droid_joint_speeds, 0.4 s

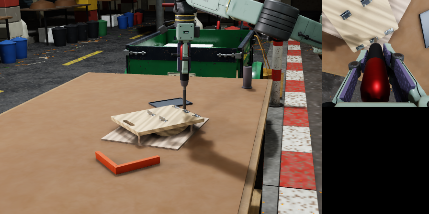R joints -62 105 77 99 73 99 -58, 714 88 196, 1 1 -100, 31 -95 0, 29. Torso joints 609. Base. Camera 386 1511 483, 27 -92 -28, -96 -27 -2

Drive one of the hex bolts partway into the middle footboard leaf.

[0.01, -0.01, 0.02, -0.01, 0.01, -0.01, 0.01, 0.88, 0.000, 0.000, 0.000, 0.000]
